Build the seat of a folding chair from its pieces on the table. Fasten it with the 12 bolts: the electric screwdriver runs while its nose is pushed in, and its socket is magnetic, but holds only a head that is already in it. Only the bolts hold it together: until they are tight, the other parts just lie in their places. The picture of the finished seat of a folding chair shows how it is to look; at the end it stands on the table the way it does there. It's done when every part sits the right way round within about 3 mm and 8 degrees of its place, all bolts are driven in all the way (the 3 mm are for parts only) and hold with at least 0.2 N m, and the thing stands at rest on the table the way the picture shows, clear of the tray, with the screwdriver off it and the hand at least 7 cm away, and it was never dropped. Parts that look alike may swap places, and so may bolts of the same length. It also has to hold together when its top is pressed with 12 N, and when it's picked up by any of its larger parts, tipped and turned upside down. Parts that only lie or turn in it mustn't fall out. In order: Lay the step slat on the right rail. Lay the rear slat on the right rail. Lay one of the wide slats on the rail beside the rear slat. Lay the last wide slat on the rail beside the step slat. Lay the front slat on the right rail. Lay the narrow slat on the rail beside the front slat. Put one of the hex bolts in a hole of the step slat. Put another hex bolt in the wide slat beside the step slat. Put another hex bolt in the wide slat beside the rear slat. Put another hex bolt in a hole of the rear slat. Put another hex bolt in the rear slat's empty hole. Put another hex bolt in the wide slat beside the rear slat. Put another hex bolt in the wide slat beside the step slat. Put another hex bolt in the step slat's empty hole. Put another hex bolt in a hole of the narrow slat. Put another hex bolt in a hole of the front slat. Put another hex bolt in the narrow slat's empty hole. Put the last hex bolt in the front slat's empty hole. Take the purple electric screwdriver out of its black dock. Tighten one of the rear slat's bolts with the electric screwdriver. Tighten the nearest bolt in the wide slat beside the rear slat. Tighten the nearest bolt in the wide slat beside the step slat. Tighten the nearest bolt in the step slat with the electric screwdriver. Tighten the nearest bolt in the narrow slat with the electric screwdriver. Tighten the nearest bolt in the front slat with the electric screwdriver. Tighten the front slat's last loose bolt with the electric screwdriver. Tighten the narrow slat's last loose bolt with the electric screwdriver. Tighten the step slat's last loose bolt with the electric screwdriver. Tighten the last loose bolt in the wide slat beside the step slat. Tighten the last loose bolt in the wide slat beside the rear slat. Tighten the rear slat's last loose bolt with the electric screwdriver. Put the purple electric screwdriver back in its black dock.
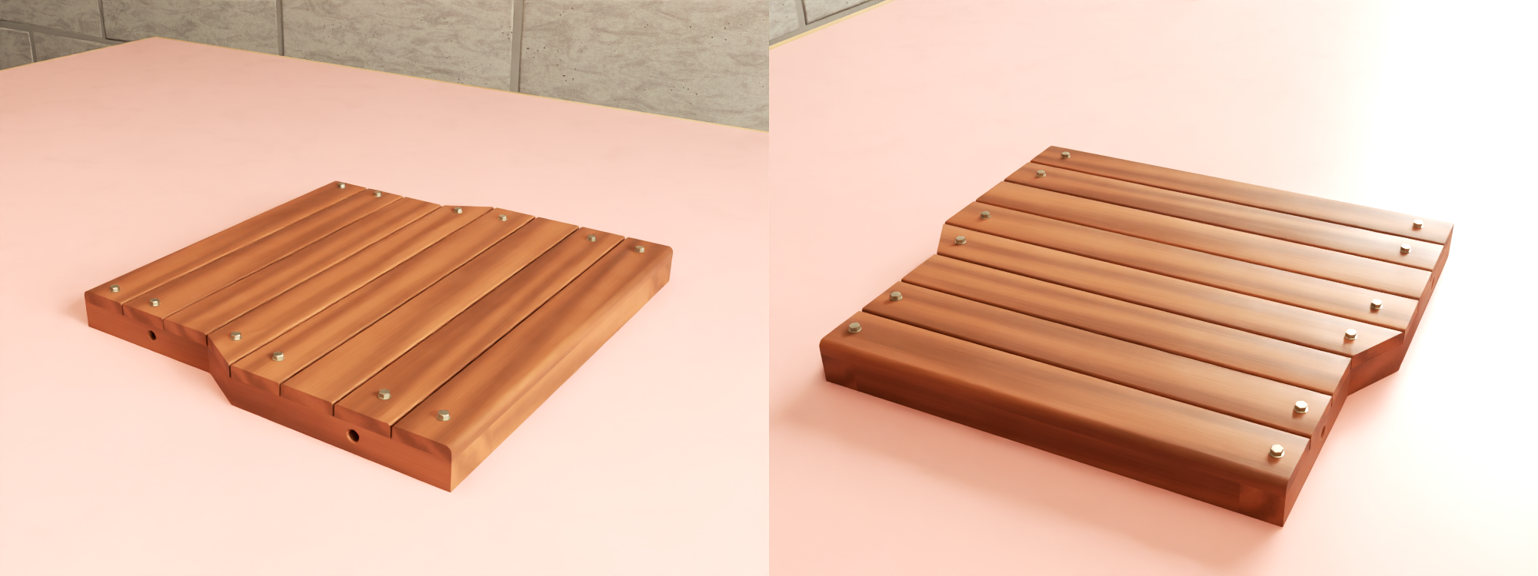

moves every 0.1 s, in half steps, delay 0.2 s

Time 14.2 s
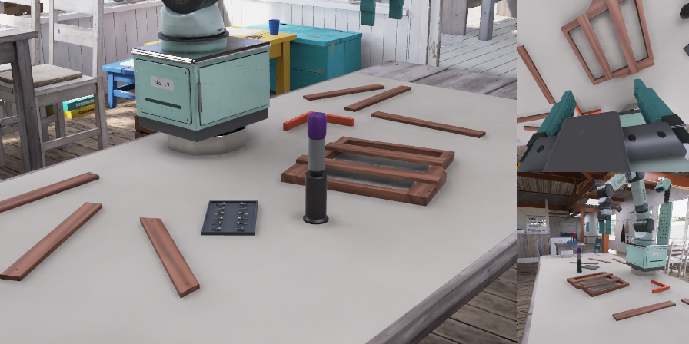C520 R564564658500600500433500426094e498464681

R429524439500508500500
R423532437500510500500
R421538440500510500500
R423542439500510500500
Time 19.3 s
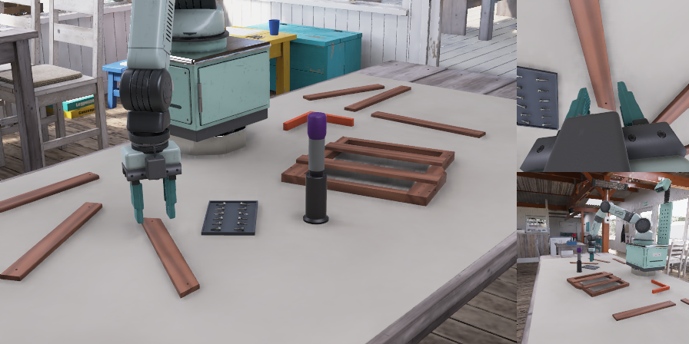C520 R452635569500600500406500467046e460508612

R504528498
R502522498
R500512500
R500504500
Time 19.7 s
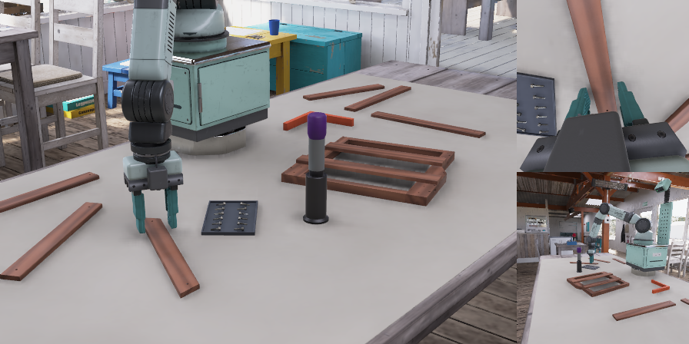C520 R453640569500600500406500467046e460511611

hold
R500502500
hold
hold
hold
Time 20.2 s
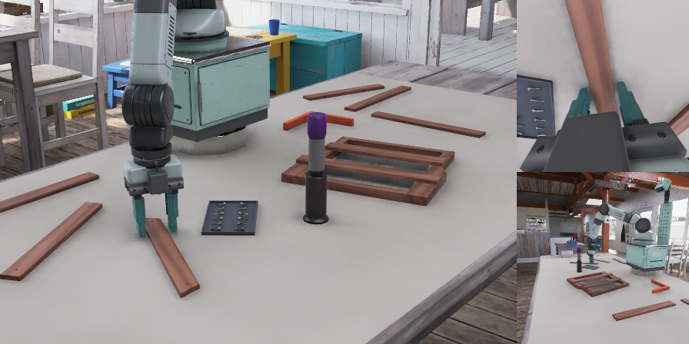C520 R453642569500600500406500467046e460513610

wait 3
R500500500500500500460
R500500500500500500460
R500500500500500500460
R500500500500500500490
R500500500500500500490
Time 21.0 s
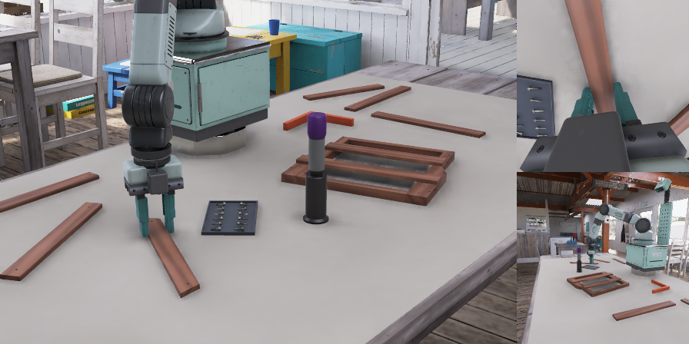C520 R453642569500600500406500467035e460513610

R500500500500500500490
hold
R500496500
R500490500
R500482500
R500476498
R500476498
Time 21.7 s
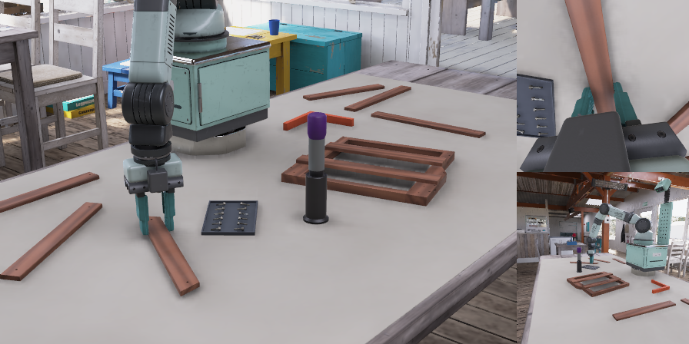C520 R453640569500600500406500467034e460512610

R500480500
R500488500
hold
hold
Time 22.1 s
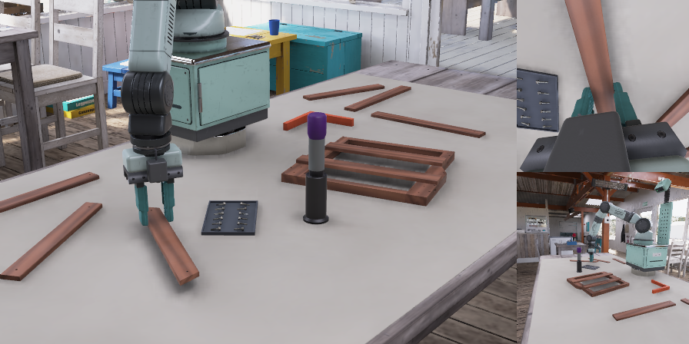C520 R453636568500600500406500467034e460509612

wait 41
R500494502
R502486504
R513470509500498500500
R524454520500496500500
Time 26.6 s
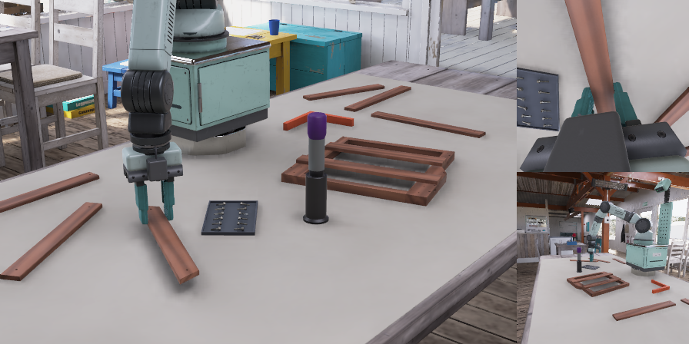C520 R453635569500600500406500467034e460508612

R535436534500494500500
R541428545500494500500
R548424553500494500500
R552426554500492500500
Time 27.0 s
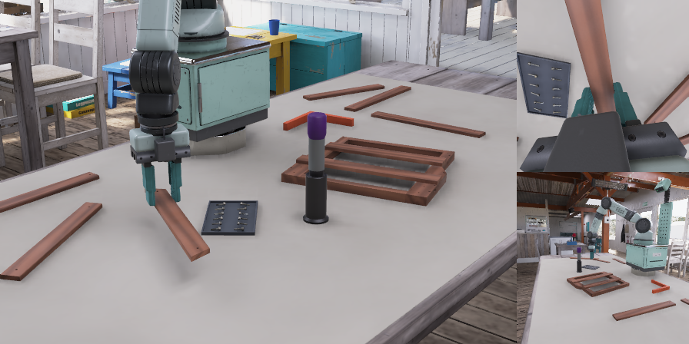C520 R457626573500600500406500465034e463499617

R552426552500492500500
R550424552502492500500
R550422556502492500500
R550424558500492500500
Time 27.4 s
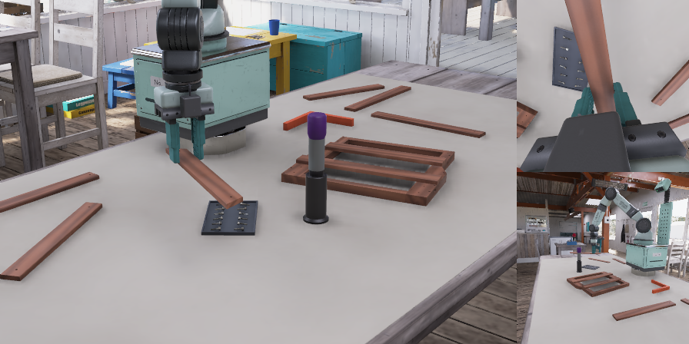C520 R468610584500600499408500460034e469484630

R551428562500490500500
R551434564502488500500
R551438566502488500500
R553440566500488498500
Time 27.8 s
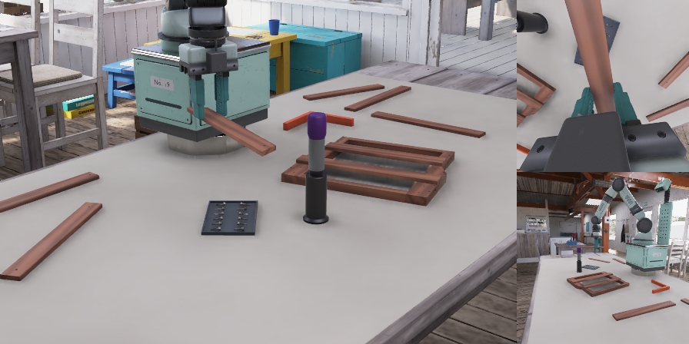C520 R479594597500600499411499454034e474470647

R555450568500488498500
R557462572502486500500
R560478578502484500500
R562490584500480500500
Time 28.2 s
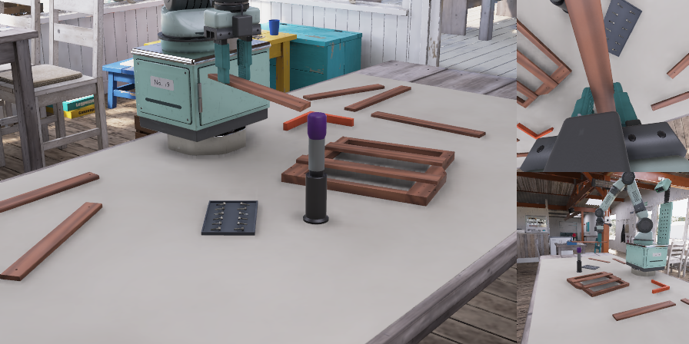C520 R490582611500600499416500446034e475462664

R564496584500478500500
R562496580500480500500
R564506574502480500500
R565520567502478498500
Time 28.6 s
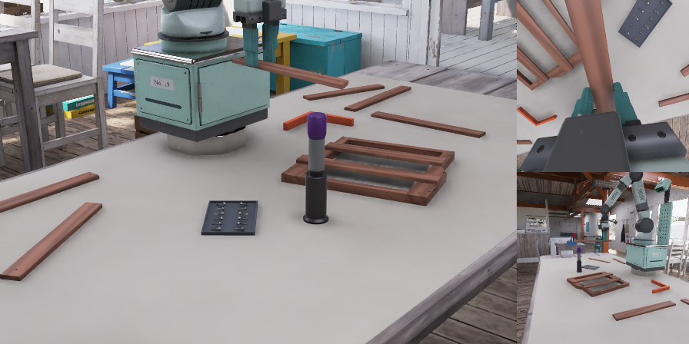C520 R502579629500600500424500435034e475459675

R566540557502480498500
R566558551500482500500
R561572546500484500500
R559578540500484498500
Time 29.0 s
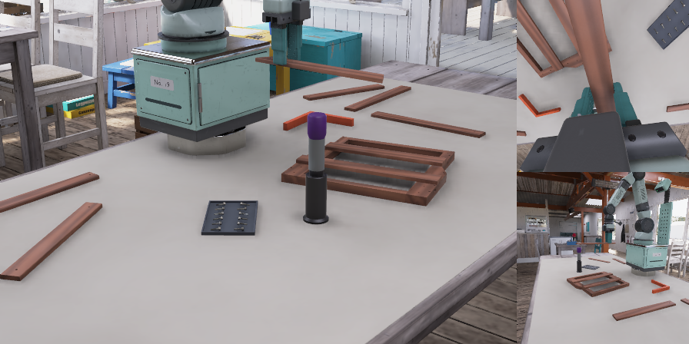C520 R516583643500600500435500424034e480459677

R557580534500488498500
R556584532500490498500
R552586528500490498500
R550588522500490498500
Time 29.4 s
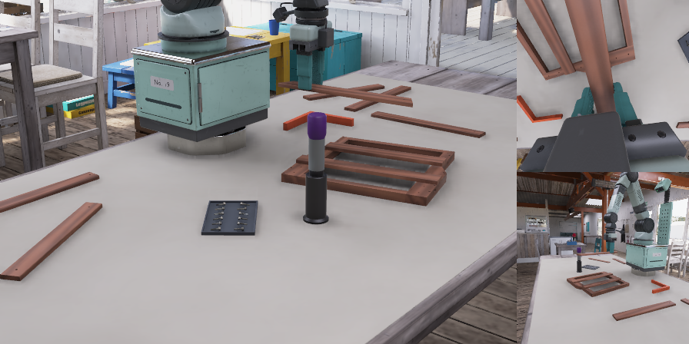C520 R529599652500600500443500418034e497467669

R546590521500490500500
R542590523500490500500
R533578518
R527564512500496498500
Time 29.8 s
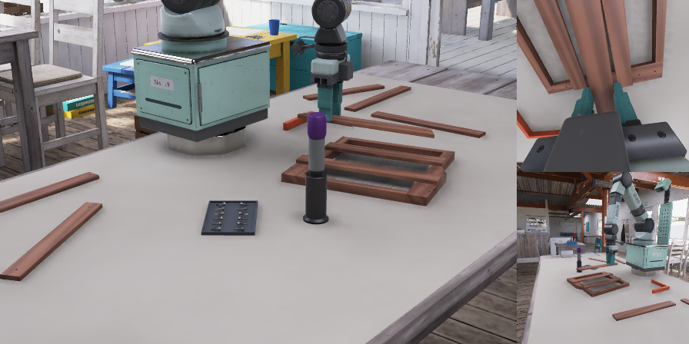C520 R539618658500600501450500414034e518481665

R517544507500496498500
R506526504
R502510502
R500502500
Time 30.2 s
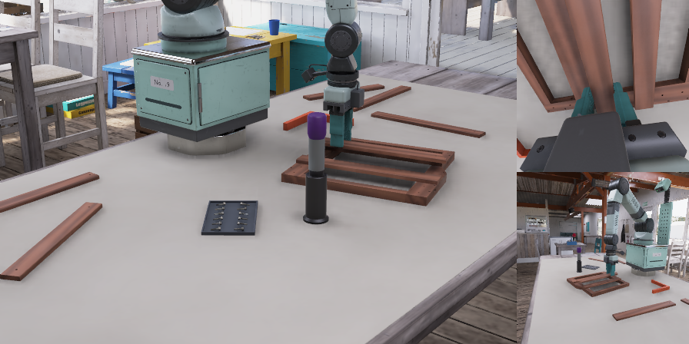C520 R545632661500600501453501412034e531493665

hold
hold
R500500500
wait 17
R502502500500500502500
R504506500502500504500
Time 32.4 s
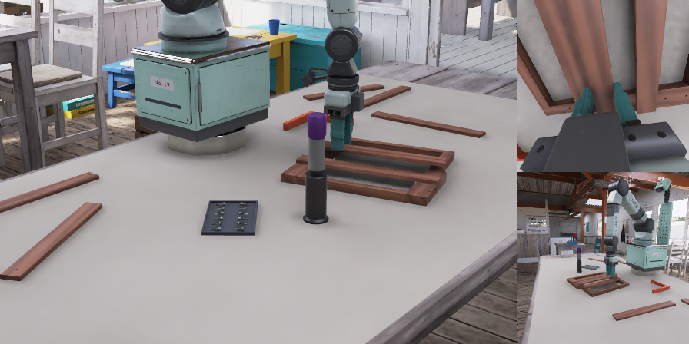C520 R545634661500600501453501412034e532494665

R504508500
R502506500
R500504500
hold
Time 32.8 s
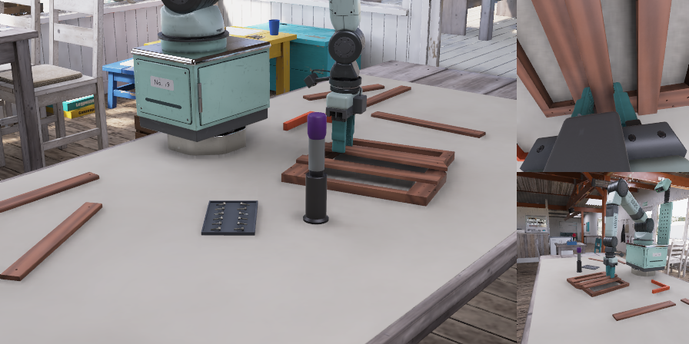C520 R546635661498600502453501411034e532496664

R500502500
R500502500
R500502500
hold
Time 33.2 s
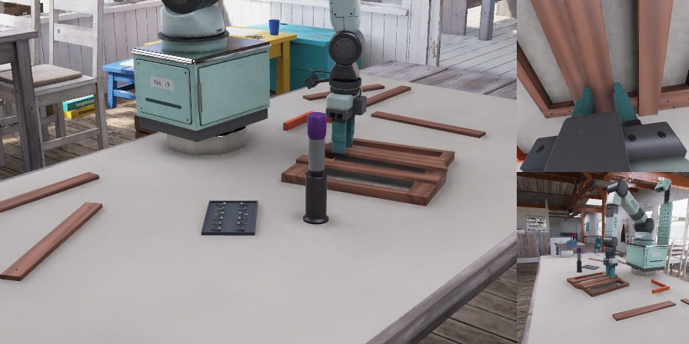C520 R546635661499600501453501412034e533496664

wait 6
R500500500500500500515
R500500500500500500512
hold
hold
R500498500
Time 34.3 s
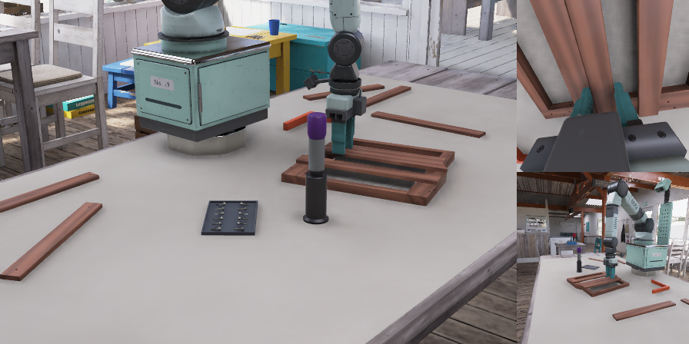C520 R546636661499600501453501412044e533496664

R500492500
R498486500
R494478502
R492474505
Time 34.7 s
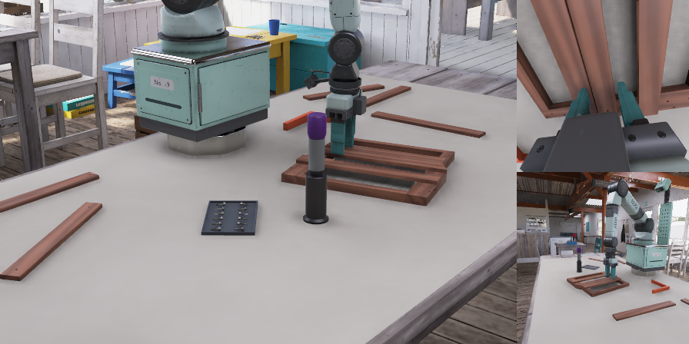C520 R546635661499600501453501412046e532496664

R494478504
R494484504
hold
hold
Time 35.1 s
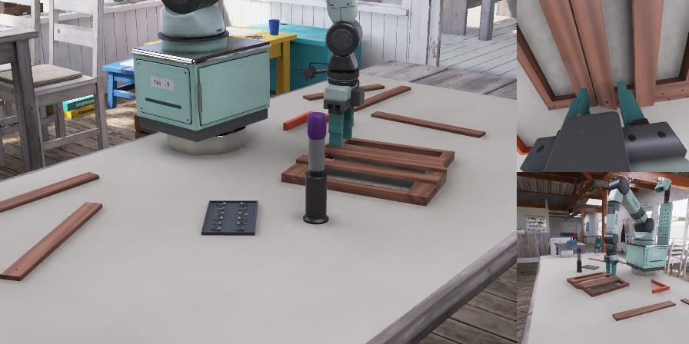C520 R545630661499600501453501412046e529491665

R500500500
hold
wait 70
R500496504
R503492512
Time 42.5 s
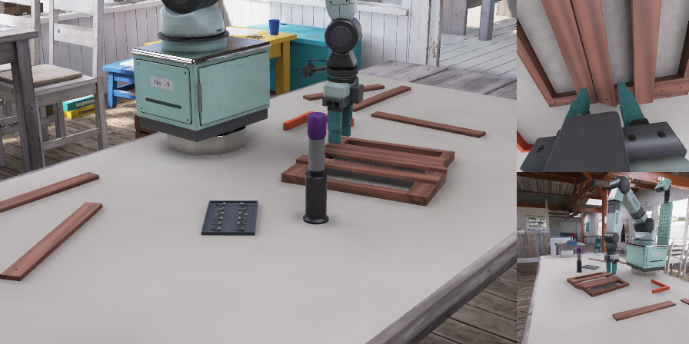C520 R544629662499600501453501412046e529490665

R512488529500504500500
R522488549500506500500
R531492570500508500500
R538496585500510500500
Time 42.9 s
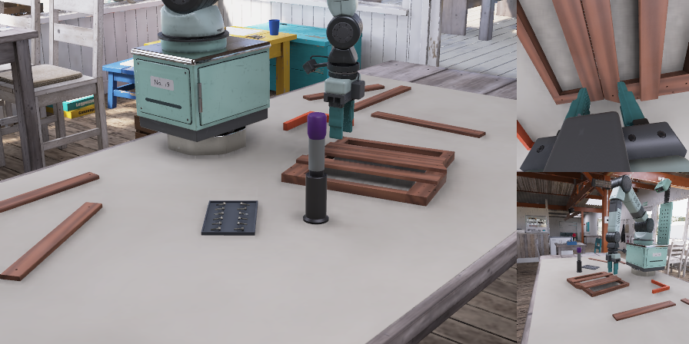C520 R546627666499600501452501412046e529489668

R543498595498510500500
R543502597498510500500
R541506597500510500500
R539508595500510498500
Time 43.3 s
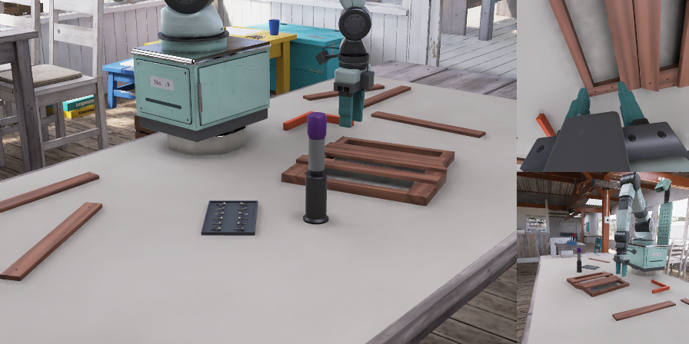C520 R554626684499600500446500416046e533489684

R539508595500510498500
R537510598500510500500
R533514594500510500500
R533518594500508498500
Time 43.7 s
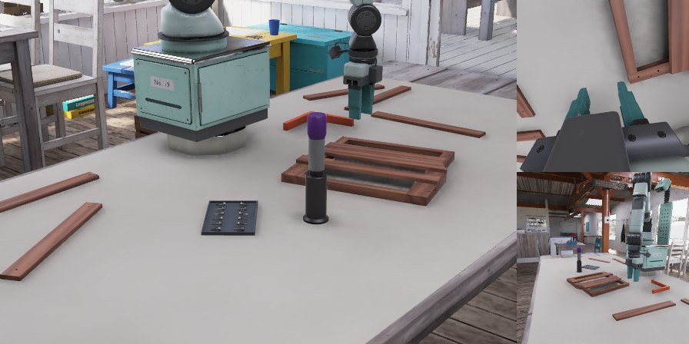C520 R562628705499600500440500420046e536492702

R526520576500506498500
R516520557500504500500
R509518535
R503516518
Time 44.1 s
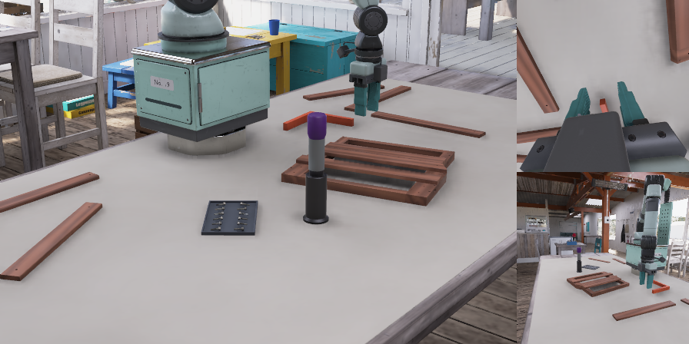C520 R567631721500600500436500424046e537497717

R502510506
hold
hold
hold
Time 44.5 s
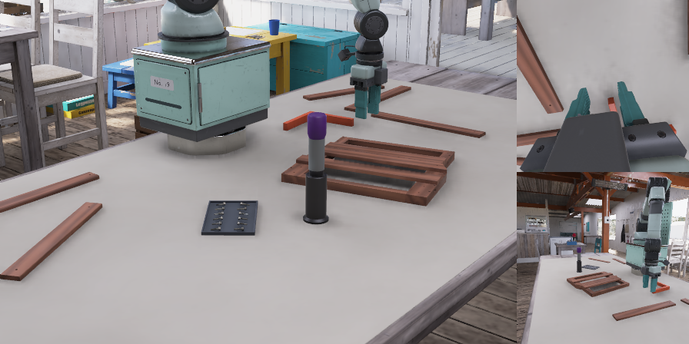C520 R569635726499600500435499424046e538501721

R500500498500502500500
hold
hold
hold
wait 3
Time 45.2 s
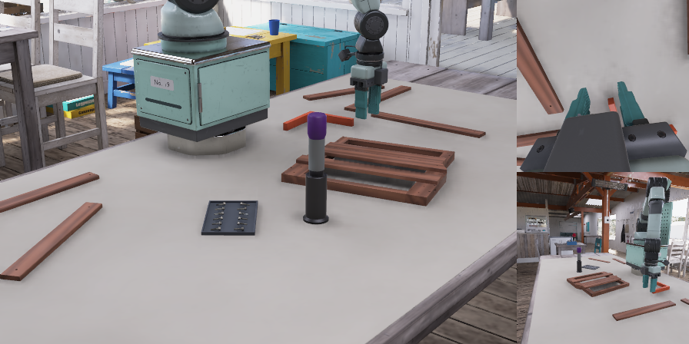C520 R569635726499600500434500425046e538501721

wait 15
R507500508
R517502517
R537504533
R556504550500500498500
R567506561
R573508563
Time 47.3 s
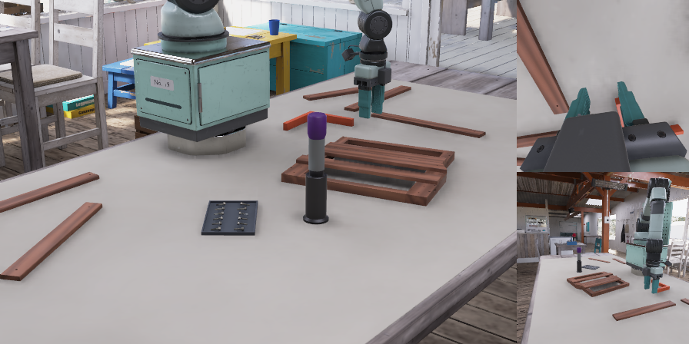C520 R573635730499600500434500425046e538503723

R562514552
R543522541
R524524522
R509520507502502498500
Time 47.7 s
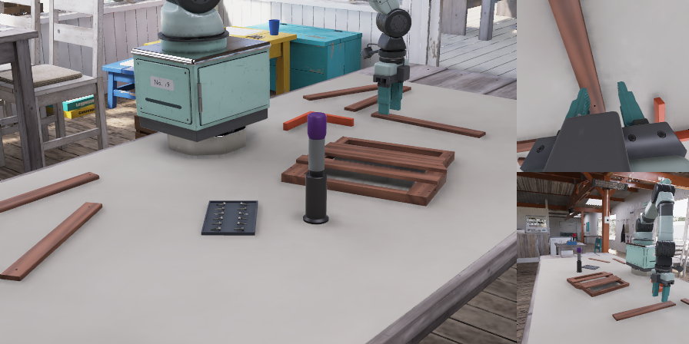C520 R587637742500600500434500425046e540512731

R502514502
R500510500
hold
hold
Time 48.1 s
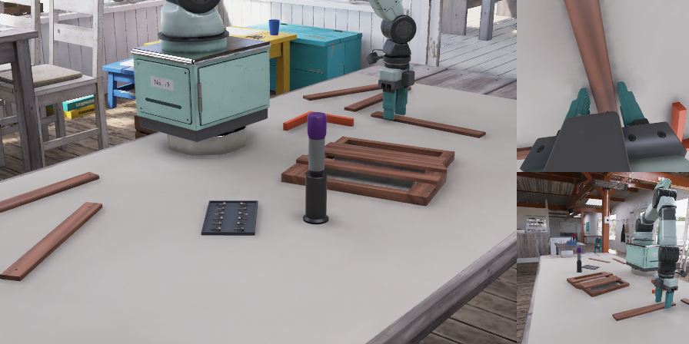C520 R590641745500600500434500425046e542518732

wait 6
R500502500
hold
R498502500500498502500
R498502500
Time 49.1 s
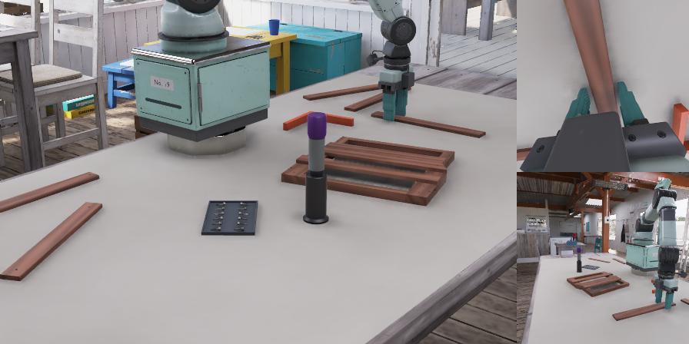C520 R590642745501600500434501425046e542518732

hold
hold
hold
hold
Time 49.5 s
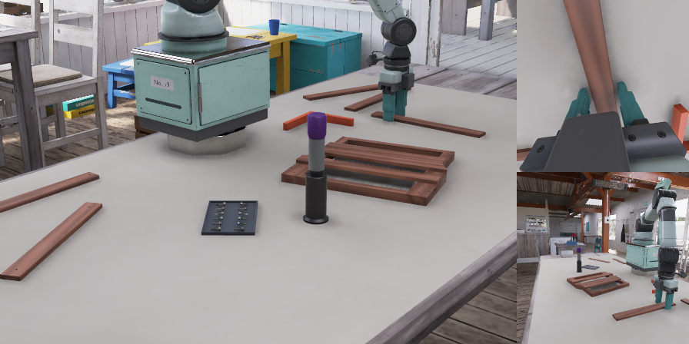C520 R589642745500600501434500424046e542518732

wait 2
R500500500500500500460
R500500500500500500460
R500500500500500500460
R500500500500500500490
R500500500500500500490
R500500500500500500490
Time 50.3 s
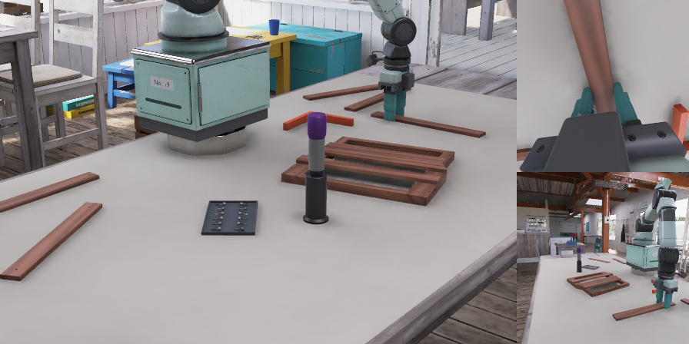C520 R589642745500600501434500424035e542518732

hold
R500494500
R500488500
R500482500
R500478498
R500478500
R500482500
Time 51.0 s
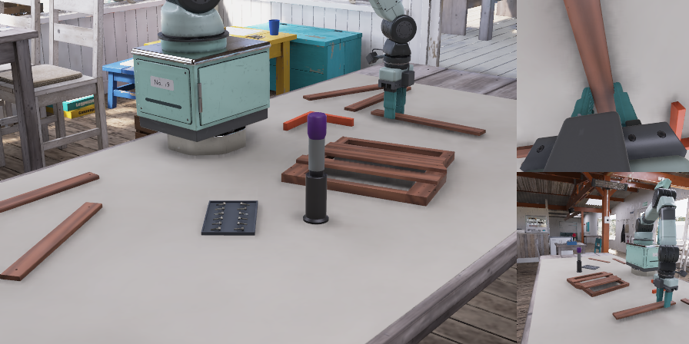C520 R589640745500600501434500425035e541517732

R500490500
R500496500
hold
hold
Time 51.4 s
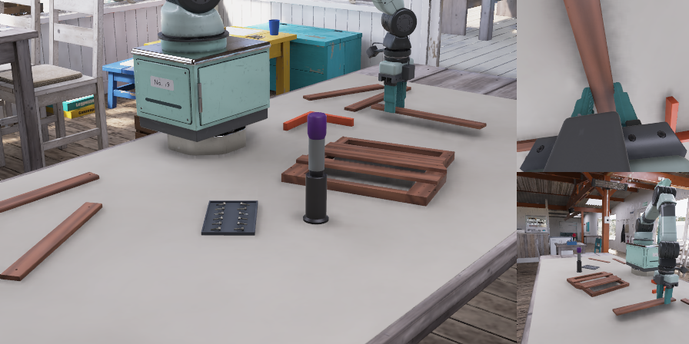C520 R589637745500600501434500425035e540514731

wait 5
R500496498
R500490496498502500500
R499484488498506500500
R496480478500514500500
R495480460500522500500
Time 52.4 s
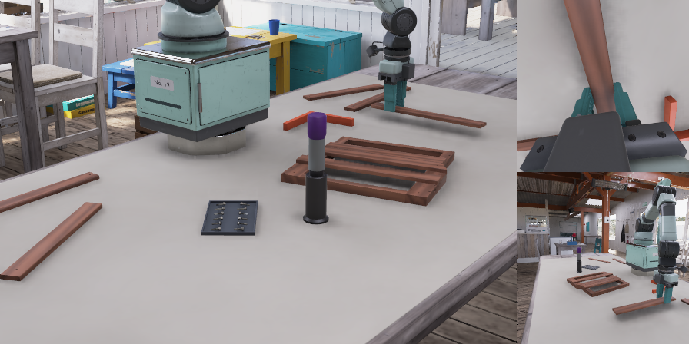C520 R589636745500600500434500425035e540513732

R492482444500530500500
R489488433500534500500
R491488432500536500500
R491488430498538500500
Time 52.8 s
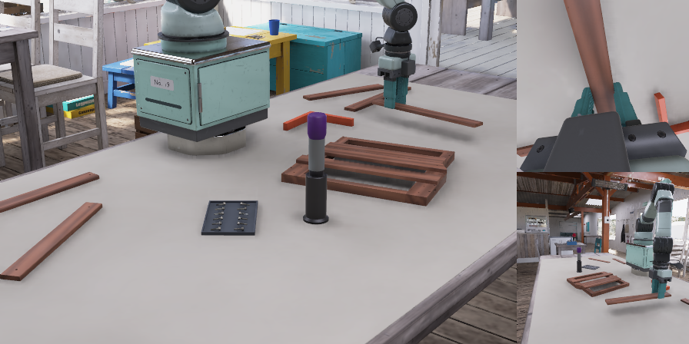C520 R588632737500600500423500436035e539508728

R491488434498538500500
R491492434500538500500
R491492434500536500500
R489494435500538500500
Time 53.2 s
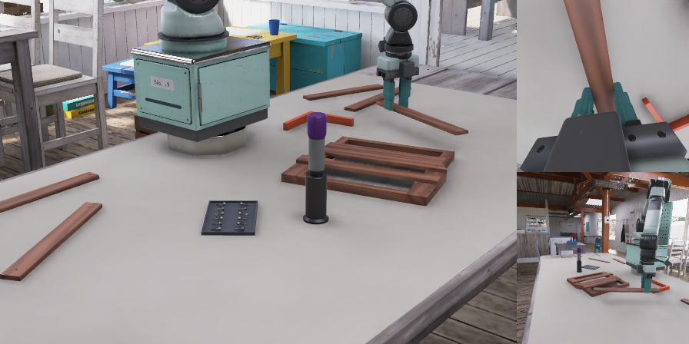C520 R586629723500600500409500459035e539504722

R489494439498538500500
R489494439498538500500
R488496441500536500500
R490496443500536500500
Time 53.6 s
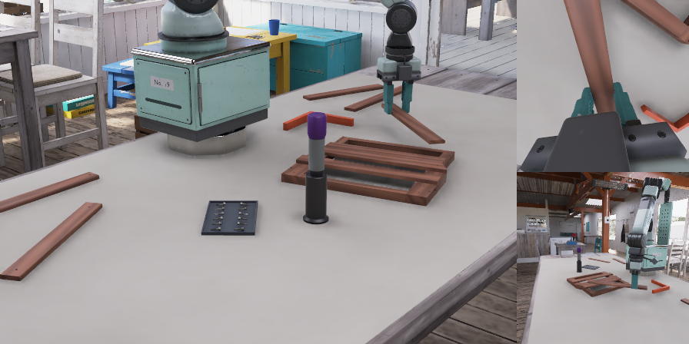C520 R584628709500600500401500486035e540501716

R492496442500538500500
R492496442500538500500
R490498443498536500500
R490498443498536500500
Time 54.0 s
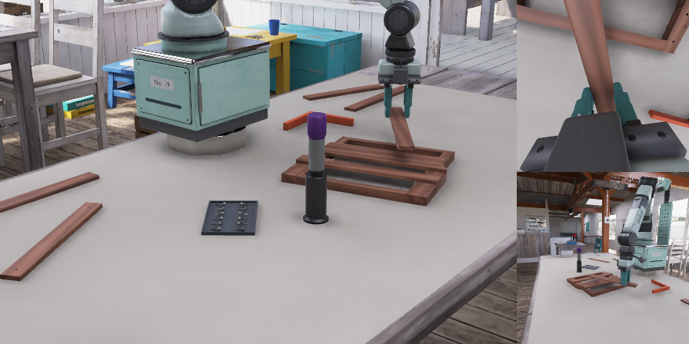C520 R582627697500600501401500514035e540500710

R490498441500538500500
R490498443500538500500
R490498441500538500500
R490498445500536500500
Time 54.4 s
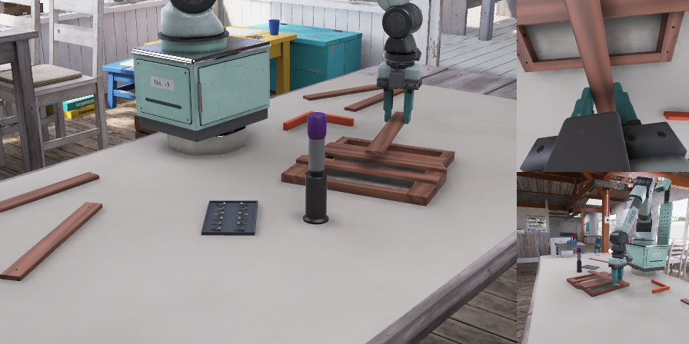C520 R580627685500600500408500540035e541499704

R490496443498536500500
R490498445498536502500
R490498445500538502500
R492500444500538500500
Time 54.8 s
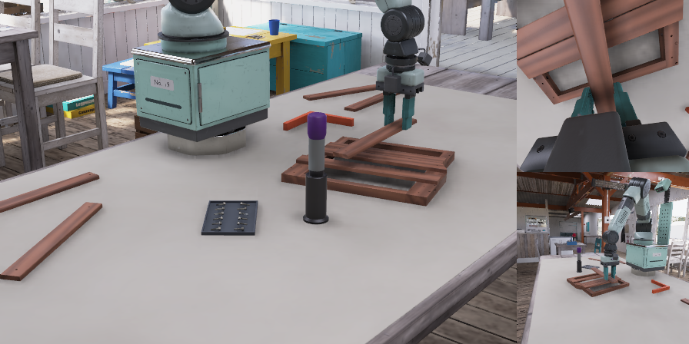C520 R578626674500600501421500561035e541500698

R494500446500536500500
R492500444500536500500
R490500443500538500500
R490502443500538500500
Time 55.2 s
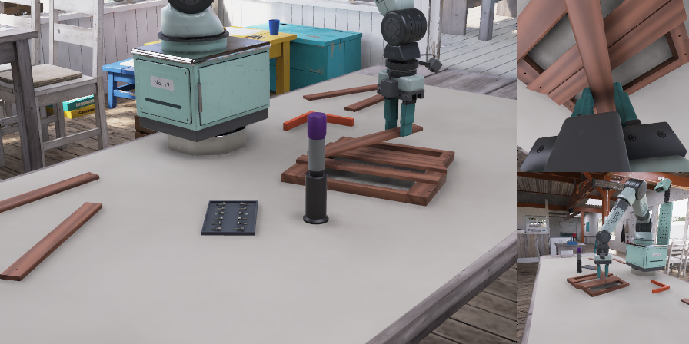C520 R577626660500600501444499583035e542501693

R490502441498536500500
R489502439498538500500
R492502440500538500500
R491502438500536500500
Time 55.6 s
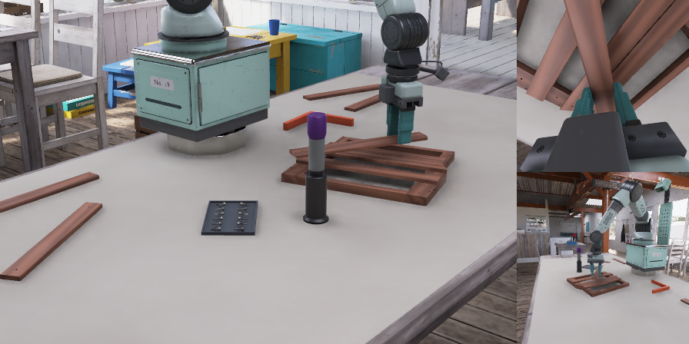C520 R575626648500600501468499595035e543504688

R489502437500536500500
R489504435500538500500
R487508433500538500500
R487508433500538500500
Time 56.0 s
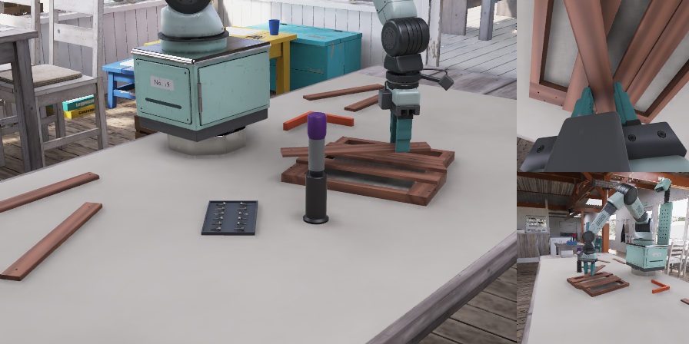C520 R573627635500600501495499600035e545507681

R485508435500538500500
R487510433498536500500
R489514435500534500500
R492516446500530500500
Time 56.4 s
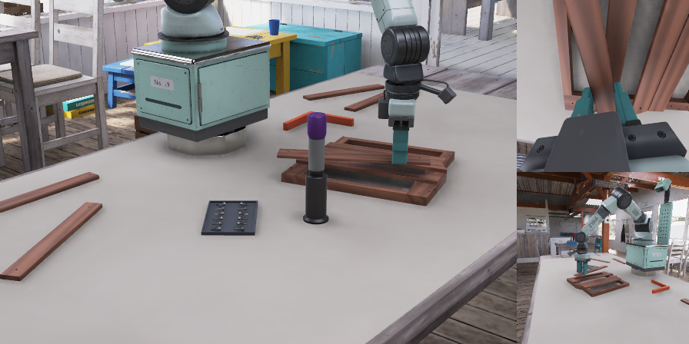C520 R571628623500600501520499598035e545513673

R493520460500522500500
R496520474500514500500
R497516486
R500510494
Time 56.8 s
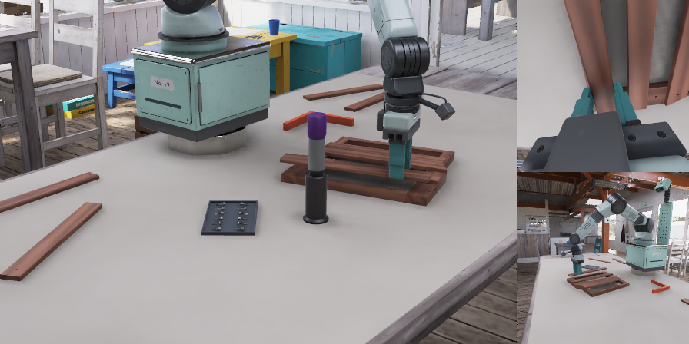C520 R568632609501600501544499590035e546520666

hold
hold
R498500502500502502500
hold
